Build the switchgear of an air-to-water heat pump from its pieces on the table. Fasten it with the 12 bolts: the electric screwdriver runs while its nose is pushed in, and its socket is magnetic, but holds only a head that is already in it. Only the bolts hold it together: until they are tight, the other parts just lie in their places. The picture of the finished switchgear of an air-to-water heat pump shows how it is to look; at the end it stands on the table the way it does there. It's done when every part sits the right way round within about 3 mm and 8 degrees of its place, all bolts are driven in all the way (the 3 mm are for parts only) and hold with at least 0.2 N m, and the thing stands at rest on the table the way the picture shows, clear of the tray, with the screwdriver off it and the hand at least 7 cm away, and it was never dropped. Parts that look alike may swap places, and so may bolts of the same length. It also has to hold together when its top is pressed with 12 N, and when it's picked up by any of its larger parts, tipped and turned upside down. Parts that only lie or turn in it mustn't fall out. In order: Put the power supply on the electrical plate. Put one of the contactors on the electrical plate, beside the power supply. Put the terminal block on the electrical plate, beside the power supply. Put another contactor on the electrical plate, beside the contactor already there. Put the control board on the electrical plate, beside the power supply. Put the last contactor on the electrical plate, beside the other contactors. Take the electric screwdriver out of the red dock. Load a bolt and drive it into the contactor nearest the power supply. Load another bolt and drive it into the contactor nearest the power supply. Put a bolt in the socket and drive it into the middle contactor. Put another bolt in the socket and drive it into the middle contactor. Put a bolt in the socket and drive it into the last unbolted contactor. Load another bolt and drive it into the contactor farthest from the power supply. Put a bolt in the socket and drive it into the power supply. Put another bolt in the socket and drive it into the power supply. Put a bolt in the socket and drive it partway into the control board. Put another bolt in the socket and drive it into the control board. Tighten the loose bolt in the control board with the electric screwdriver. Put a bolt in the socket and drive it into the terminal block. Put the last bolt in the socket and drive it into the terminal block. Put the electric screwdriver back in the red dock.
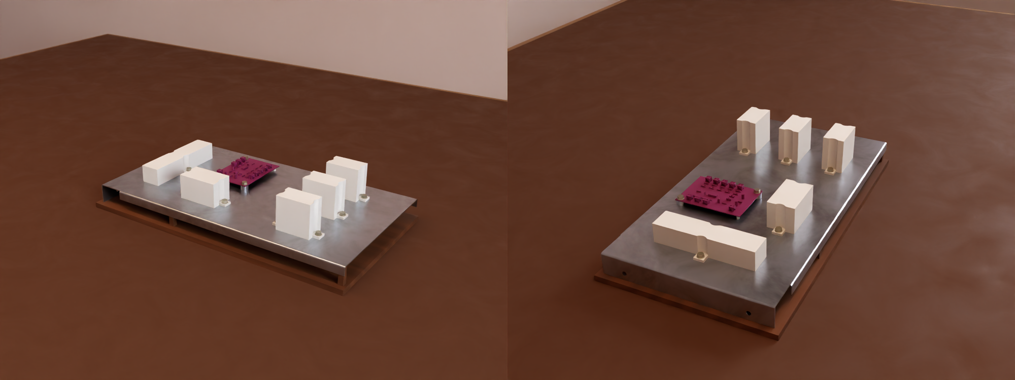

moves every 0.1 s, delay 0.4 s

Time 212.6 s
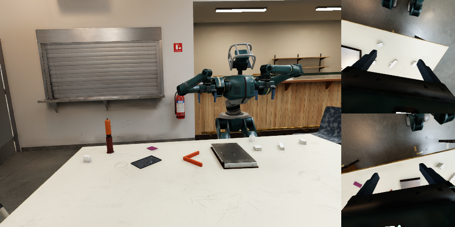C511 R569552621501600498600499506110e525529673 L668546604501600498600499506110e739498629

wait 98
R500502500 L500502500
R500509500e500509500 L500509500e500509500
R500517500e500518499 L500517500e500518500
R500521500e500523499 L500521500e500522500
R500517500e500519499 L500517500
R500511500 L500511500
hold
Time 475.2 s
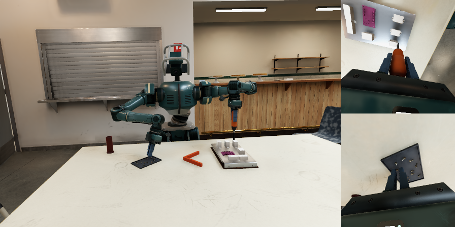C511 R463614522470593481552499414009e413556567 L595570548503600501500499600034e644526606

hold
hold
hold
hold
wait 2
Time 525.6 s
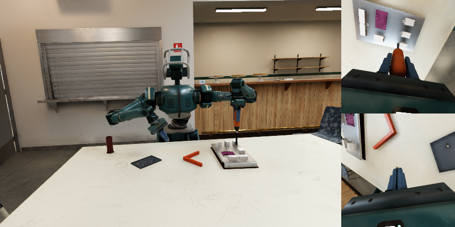C511 R494596539552585504427547451002e402565577 L595566536502600501500499600034e638538594

R552501482471483473500 L450484495e473471478
R549501481471487474500 L451484495
R544502483473490477500 L451484495
R538503486478494482500 L449485495
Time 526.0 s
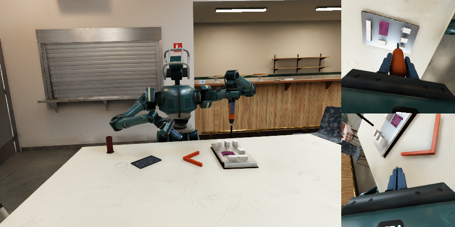C511 R516594540579562504468546417002e409577577 L584554535503600501500499600034e633525588

R531503490486497488500 L452489496e465486481
R525503495492499494500 L460493495
R517502498 L474500495
R508501500499500499500 L487509497
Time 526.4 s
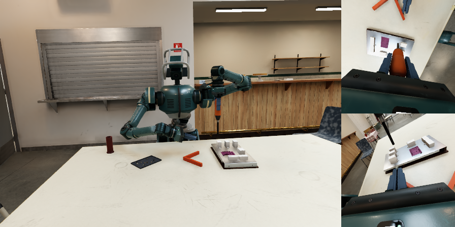C511 R537594533595530505500514401002e426592577 L563548532503600501500499600034e620516578

R502501500 L496512499
L499507500
L500501500
hold
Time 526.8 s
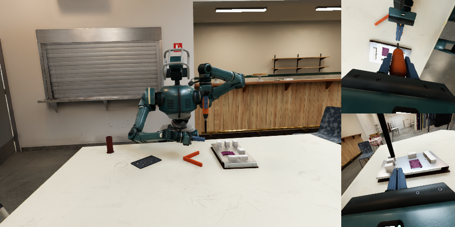C511 R548595530598519504504500400002e437598576 L546545530503600501500499600034e608512571

hold
hold
hold
hold
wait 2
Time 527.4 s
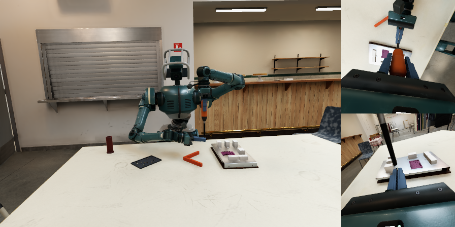C511 R548595530598519504504500400002e438598577 L545549530503600501500499600034e607513570

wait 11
L502503500
L504508500
L503509500
L501508500
L500508500
R500497500 L500509500
L500508500
L500506500
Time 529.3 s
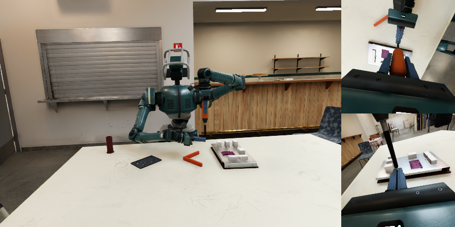C511 R548595530598519504504500400002e438598577 L546552530502600501500499600034e609515570

L501505499
L501504499
hold
L500503501
